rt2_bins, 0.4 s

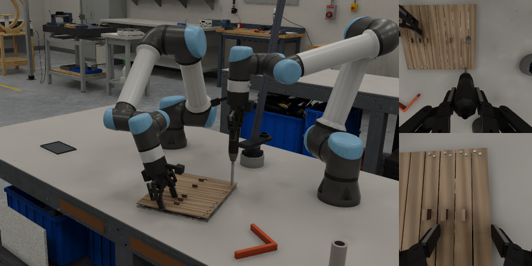R 545 44 30, -17 30 -94, 94 32 -6, 85. L 281 110 225, 1 -1 -100, -95 -32 -1, 35. Camera 1555 1042 698, -72 -62 -29, -66 75 3

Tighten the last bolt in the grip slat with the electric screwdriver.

0 128 128 128 128 128 128 0 128 128 125 128 128 128 181
